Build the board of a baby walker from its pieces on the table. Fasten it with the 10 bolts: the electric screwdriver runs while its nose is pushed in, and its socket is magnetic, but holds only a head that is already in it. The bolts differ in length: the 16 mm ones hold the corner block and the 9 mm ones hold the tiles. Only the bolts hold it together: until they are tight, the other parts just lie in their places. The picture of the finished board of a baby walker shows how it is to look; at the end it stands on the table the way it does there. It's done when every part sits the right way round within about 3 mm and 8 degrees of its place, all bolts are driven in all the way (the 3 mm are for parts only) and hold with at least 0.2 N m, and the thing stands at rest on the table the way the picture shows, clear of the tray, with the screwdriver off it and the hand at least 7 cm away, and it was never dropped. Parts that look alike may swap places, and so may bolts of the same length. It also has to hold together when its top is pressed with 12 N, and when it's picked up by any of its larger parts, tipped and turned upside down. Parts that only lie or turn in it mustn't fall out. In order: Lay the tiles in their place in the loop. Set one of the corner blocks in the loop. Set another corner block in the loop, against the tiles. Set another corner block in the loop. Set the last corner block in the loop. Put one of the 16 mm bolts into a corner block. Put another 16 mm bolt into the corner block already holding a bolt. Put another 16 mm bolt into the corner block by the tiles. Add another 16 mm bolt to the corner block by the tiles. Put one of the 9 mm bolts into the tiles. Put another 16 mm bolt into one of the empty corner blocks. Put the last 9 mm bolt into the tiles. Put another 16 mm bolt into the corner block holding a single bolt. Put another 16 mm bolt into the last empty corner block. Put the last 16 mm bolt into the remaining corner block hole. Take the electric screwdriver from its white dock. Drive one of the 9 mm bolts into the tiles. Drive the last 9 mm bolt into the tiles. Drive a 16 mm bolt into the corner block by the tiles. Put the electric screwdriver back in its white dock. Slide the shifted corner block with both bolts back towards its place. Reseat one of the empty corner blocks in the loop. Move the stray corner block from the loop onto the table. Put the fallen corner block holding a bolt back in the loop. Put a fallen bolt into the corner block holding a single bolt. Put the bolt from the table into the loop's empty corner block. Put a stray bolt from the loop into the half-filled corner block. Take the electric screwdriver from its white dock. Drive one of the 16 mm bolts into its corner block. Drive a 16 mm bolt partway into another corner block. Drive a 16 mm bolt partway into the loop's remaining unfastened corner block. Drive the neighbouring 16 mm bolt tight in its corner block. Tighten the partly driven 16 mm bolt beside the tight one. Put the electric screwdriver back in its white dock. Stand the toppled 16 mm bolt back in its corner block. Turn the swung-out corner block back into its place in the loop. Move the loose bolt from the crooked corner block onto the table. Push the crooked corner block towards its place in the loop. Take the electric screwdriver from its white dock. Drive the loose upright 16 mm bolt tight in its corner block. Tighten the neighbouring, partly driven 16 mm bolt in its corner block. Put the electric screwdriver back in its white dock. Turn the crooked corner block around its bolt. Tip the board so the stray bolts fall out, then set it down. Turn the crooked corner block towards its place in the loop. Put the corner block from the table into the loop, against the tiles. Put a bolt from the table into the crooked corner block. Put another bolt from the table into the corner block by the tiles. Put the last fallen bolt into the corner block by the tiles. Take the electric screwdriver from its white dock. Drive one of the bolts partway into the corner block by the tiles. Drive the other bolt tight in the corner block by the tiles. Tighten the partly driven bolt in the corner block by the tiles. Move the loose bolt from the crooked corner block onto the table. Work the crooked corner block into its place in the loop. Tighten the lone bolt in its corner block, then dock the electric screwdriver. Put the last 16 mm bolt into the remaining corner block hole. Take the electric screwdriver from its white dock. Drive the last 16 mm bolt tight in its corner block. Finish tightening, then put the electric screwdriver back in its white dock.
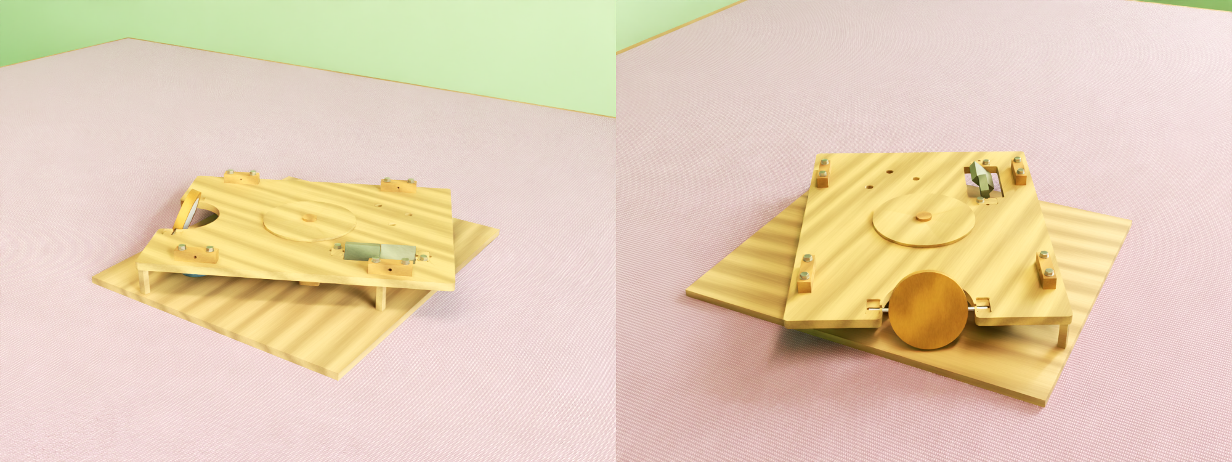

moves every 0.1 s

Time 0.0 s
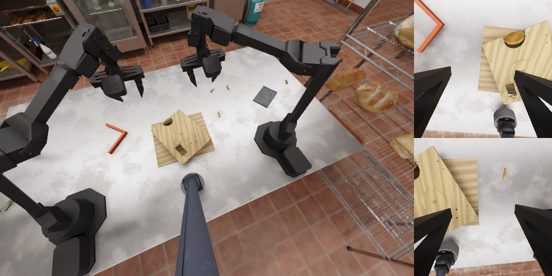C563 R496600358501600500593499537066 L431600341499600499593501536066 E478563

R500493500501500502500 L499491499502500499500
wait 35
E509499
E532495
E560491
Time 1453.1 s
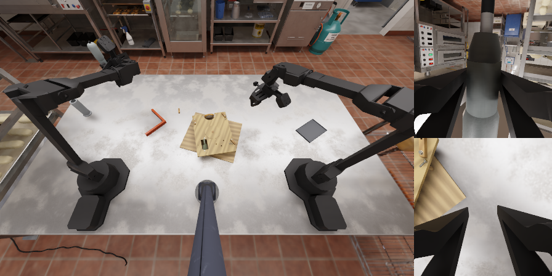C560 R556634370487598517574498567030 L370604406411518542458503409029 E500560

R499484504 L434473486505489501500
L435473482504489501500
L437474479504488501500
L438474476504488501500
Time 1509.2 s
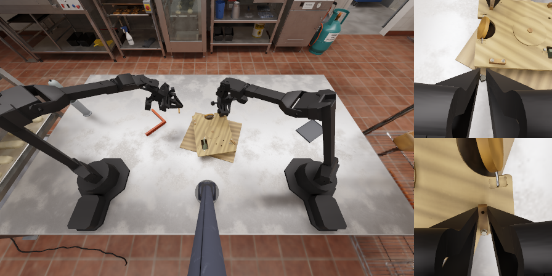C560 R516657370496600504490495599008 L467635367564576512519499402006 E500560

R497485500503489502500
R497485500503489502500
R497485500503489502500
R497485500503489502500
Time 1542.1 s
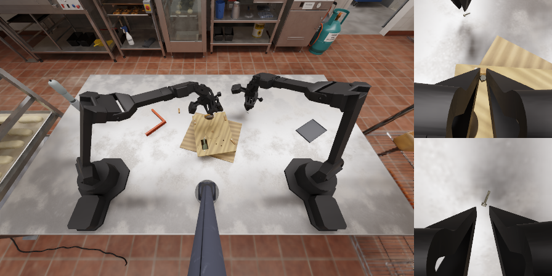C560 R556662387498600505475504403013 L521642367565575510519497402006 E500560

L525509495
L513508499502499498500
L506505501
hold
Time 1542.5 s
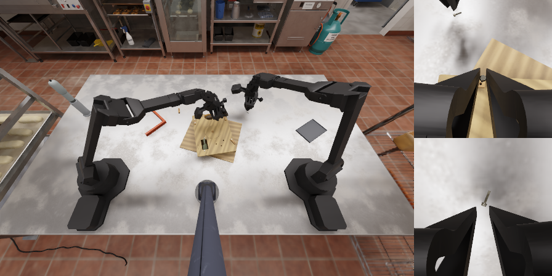C560 R556662387498600505475504403013 L526648365565575511519498402006 E500560

hold
hold
hold
hold
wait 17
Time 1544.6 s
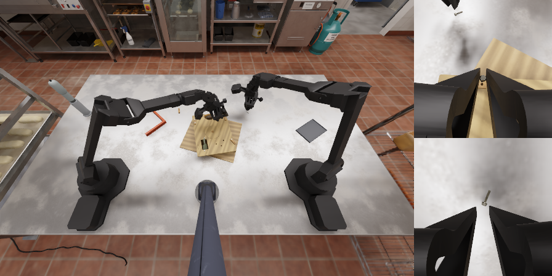C560 R556662387498600505475504403013 L526649365566575511519498402006 E500560

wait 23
L502493500
L501495501
L499497502
L499498501
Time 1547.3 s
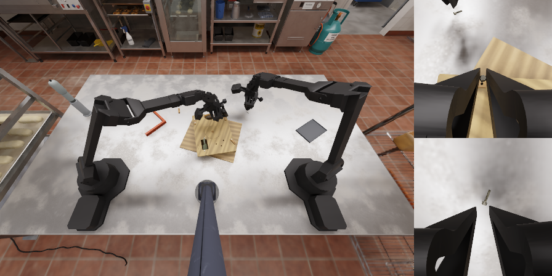C560 R556662388498600505475505403013 L526650365565575511519498402006 E500560

L499498502
L500497503
L501496503
L501496503
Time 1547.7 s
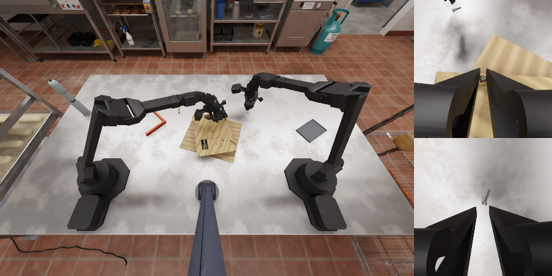C560 R556662388498600505475505403013 L526651365566575511519498402006 E500560

L501497502
L501497502
L501497501
hold
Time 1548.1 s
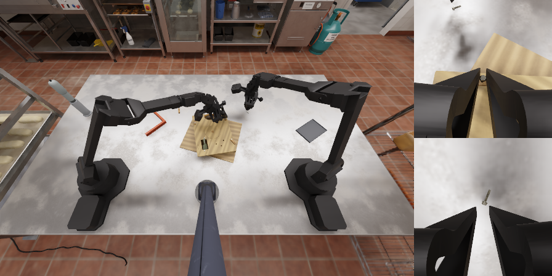C560 R556662388498600505475505403013 L525652365566575511519498402006 E500560

hold
L501494501500500499500
hold
hold
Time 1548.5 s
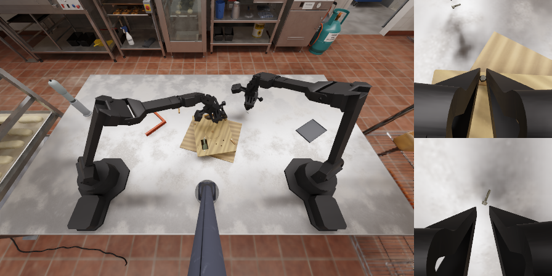C560 R556662388498600505475505403013 L525653365565575511519498402006 E500560

hold
hold
hold
hold
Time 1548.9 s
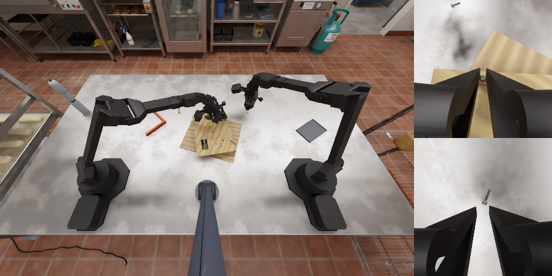C560 R556662388498600505475505403013 L525653365565575511519498402006 E500560

hold
hold
L503491503
L504490504
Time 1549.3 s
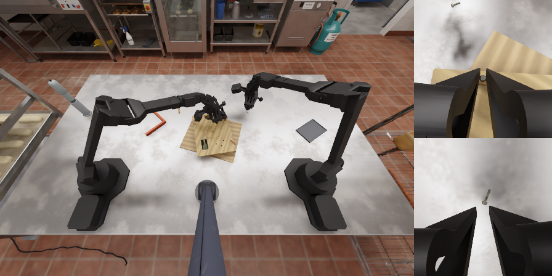C560 R556662388498600505475505403013 L525653365565575511519498402006 E500560

L505489505
L505488505
L504489505
L504490505
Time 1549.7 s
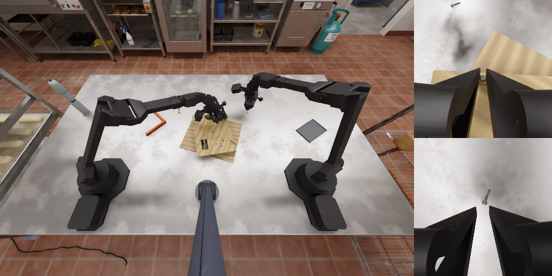C560 R556662388498600505475505403013 L526653365565575510518498402006 E500560

hold
hold
hold
hold
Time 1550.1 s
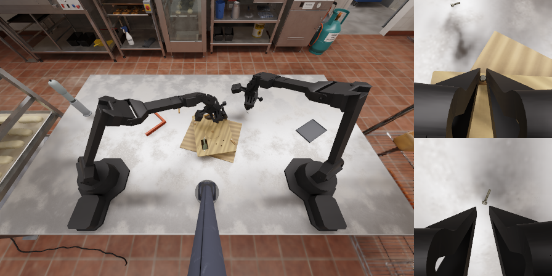C560 R556662388498600505475505403013 L526654365565575510518498402006 E500560

hold
hold
hold
hold
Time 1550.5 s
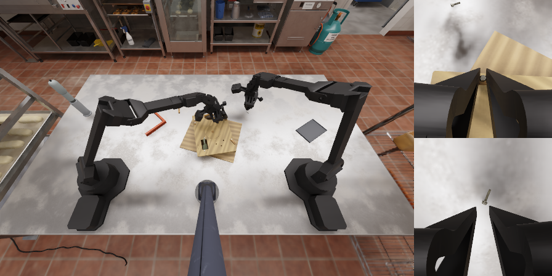C560 R556662388498600505475505403013 L526654365565575510518498402006 E500560

hold
hold
hold
hold
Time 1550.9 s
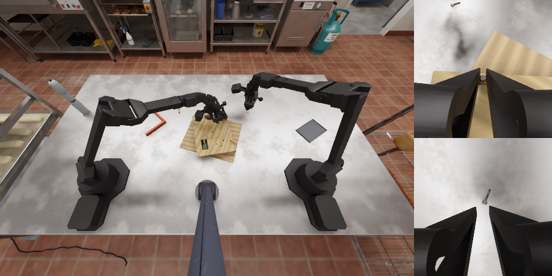C560 R556662388498600505475505403013 L526654365565575510518498402006 E500560

L503487504
L503483504502500497500
L503479503
L502475502502500496500
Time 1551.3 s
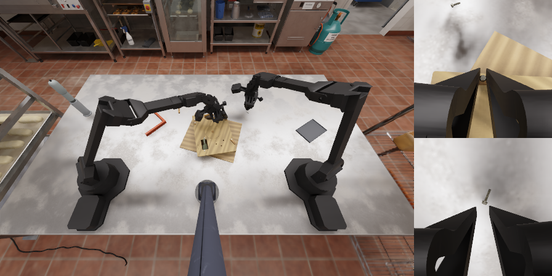C560 R556662388498600505475505403013 L526653365565575510518497402006 E500560

L501472502
hold
L501475501
L500484501502500497500
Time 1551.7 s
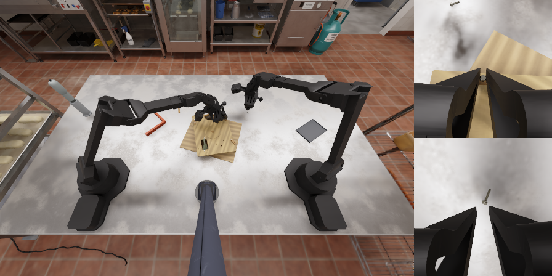C560 R556662388498600505475505403013 L526654365565576510518497402006 E500560

L500490501501500498500
L501490501
L501491501
hold
L501492501
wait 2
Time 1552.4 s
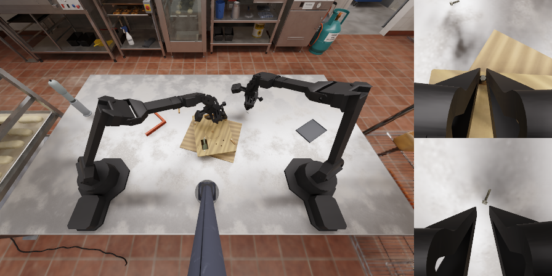C560 R556661388498600506475505403013 L526654365565575510518497402006 E500560

hold
hold
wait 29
L502491501502500499515
R499486503503502502500 L502486501502500498505
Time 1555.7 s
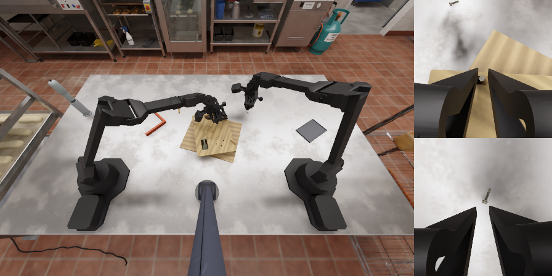C560 R556661388498600506475505403013 L526654364565575510518497402014 E500560

R500486502503505502500 L503482503502500497500
R502487501503509503500 L501481505
R503487500503511503503 L502478504
R504486501503511503500 L502468504502499496500
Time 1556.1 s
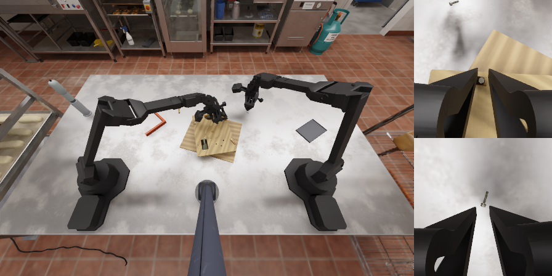C560 R557662387498600506466504406016 L526654365565575510518497402011 E500560

R503486501503510502500 L499457506
R502486501503509502496 L491450506502498497500
R502486501503509502500 L480443509501497498500
R502486501503508502500 L465445514500493501500
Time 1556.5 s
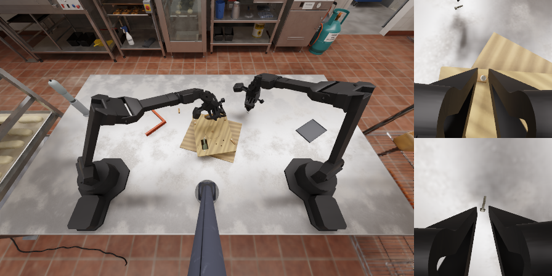C560 R558662386498600505456504410012 L522647365564577510520496402011 E500560

R502487502503507502500 L450454517498490504519
R502487502503507502500 L441462520497488506500
R502487502503507503500 L437466519497487507500
R502486502503507503500 L436469517497487507500
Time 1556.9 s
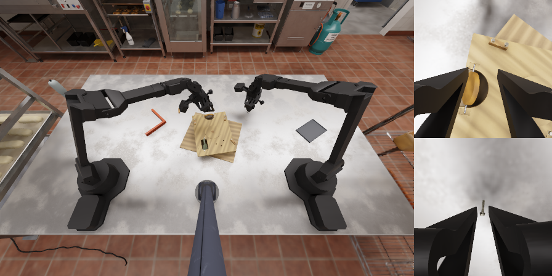C560 R559663385498600505449503414012 L504642371554583513534493406030 E500560

R502486502503507503500 L436470513497486508500
R501486502503506502500 L436472510497486508500
R501486502503505502500 L436474507498486508500
R500486502 L436475505498486508500
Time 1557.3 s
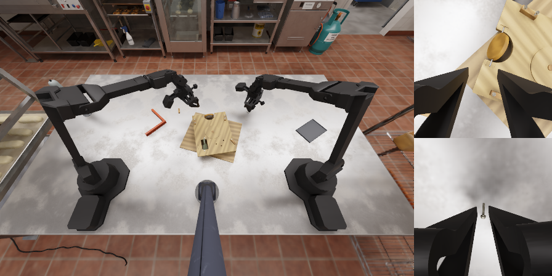C560 R560663385498600505444503417012 L484638374542589515549492413030 E500560

R500486503503502502500 L435476502498486508500
L435477499498485508500
L434479496498485508500
L434481494498484508500
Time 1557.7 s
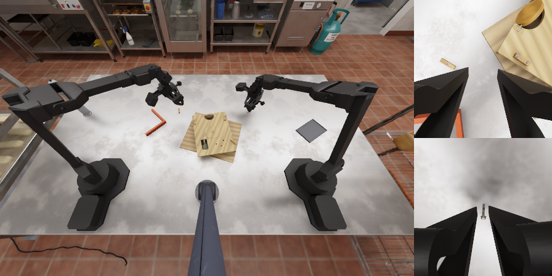C560 R560663385498600504443503418012 L463636374529594516564494423030 E500560

L435483493498484509500
L440485492499485508500
L448486492499487507500
L461487492500491505500
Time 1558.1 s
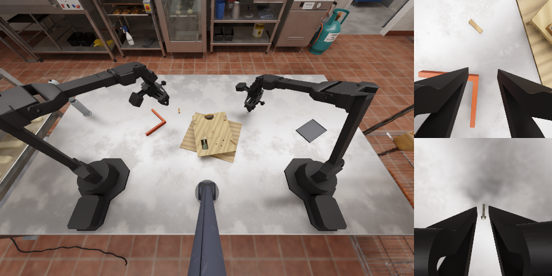C560 R560663385498600504443503418012 L445634371517597516576498435030 E500560

L473487494501494503500
L485488496
L493489498502498500500
hold
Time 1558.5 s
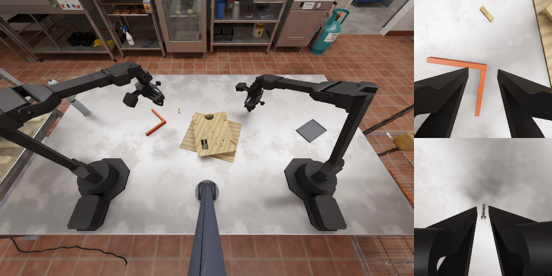C560 R560663385498600505443503418012 L440634370513598516578500438030 E500560

L498490500
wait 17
R498488503503502502500
R498491502503505502500
R497494502502507501500
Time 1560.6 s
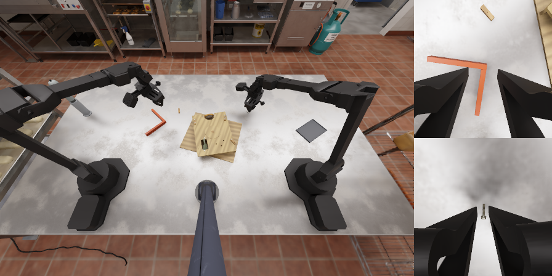C560 R560663385498600505442503419012 L440634370513598516578500438030 E500560

R497494501502507501500
R497494501502505501500
R498498500501502501500
R500501500501501500500
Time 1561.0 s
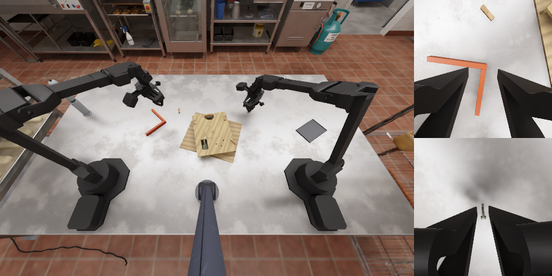C560 R559663385498600505436503423012 L440634370513598516578500438030 E500560

R500503500
R500505500
R499505500
R499505500
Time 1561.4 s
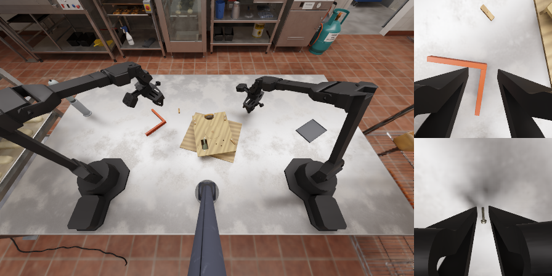C560 R560665384499600505436503423012 L440634370513598516578500438030 E500560

R499504500
R499504500
R499503500
R499502500
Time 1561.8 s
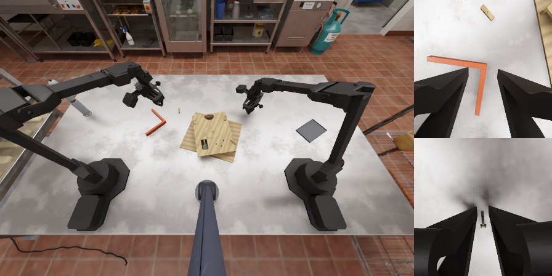C560 R560667384499600505436503423012 L440634370513598516578500438030 E500560

R499501500
R498501500
hold
R498501500500500501488
hold
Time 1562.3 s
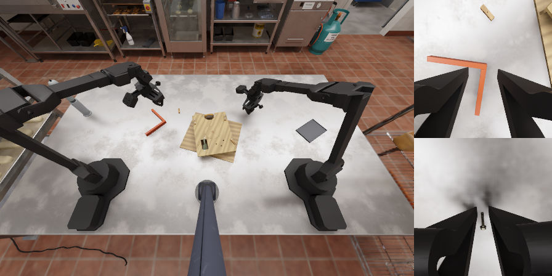C560 R559667384498600505436503423008 L440634370513598516578500438030 E500560

R500500502
R501500503501500500500
hold
hold
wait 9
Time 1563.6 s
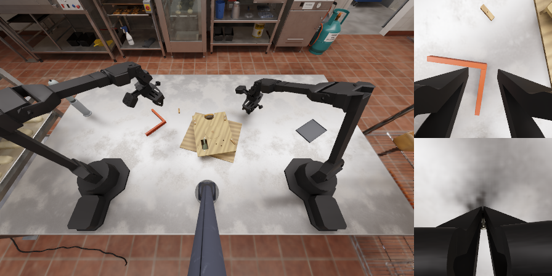C560 R559667384498600505436503423002 L440634370513598516578500438030 E500560

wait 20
R500494503502500501500 L502490502502499498500
R498481505503500502500 L508492504502498497500
R494468505504499503500 L515492506502495495500
R488456504503498505500 L524491508501491492500
R477451503503496509500 L532491509501488489500
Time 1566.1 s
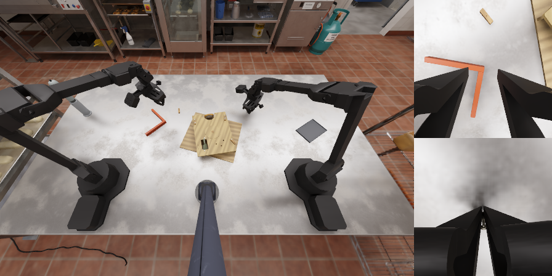C560 R559665383498600504437502423002 L442633370515598516581497442030 E500560

R464459499500493513500 L539489510501485487500
R454469495498490516500 L543488510500484485485
R447474495498489518500 L547487509500483484500
R445478495499489520500 L548487508499483484500
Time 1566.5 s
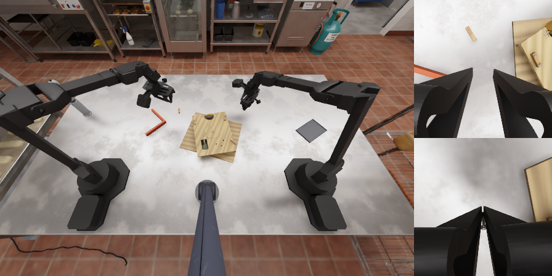C560 R548656382484599500445491417002 L454632373524595518590485458017 E500560

R445482496499489520500 L547486507498483484500
R445482496499490521500 L546486506497483484500
R445480496499490521500 L546485504496483484500
R445478496500490521500 L546485503496483483500
